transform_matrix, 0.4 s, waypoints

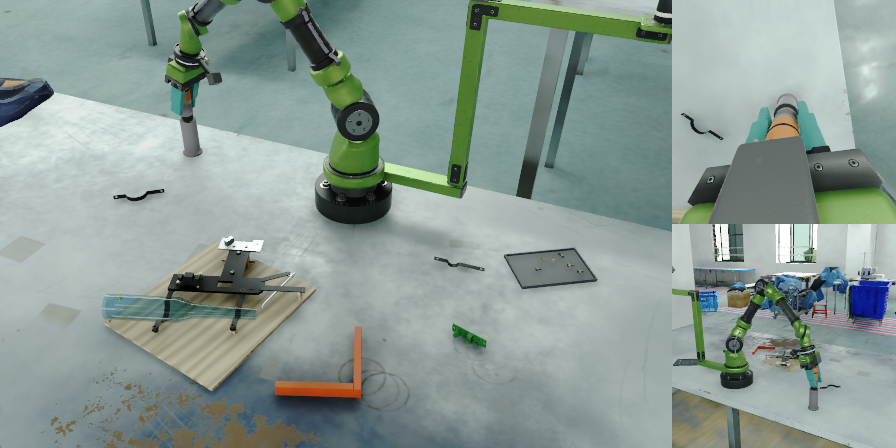R -39 -458 129, -3 -31 -95, -100 9 0, 35. Camera 1054 430 787, -73 -33 -60, -41 91 0
matrix: -0.083 -0.996 -0.030 -0.039 -0.947 0.088 -0.310 -0.458 0.311 0.003 -0.950 0.129; gripper: 0.035

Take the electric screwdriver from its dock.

matrix: -0.083 -0.996 -0.028 -0.039 -0.947 0.087 -0.311 -0.458 0.312 0.001 -0.950 0.153; gripper: 0.025
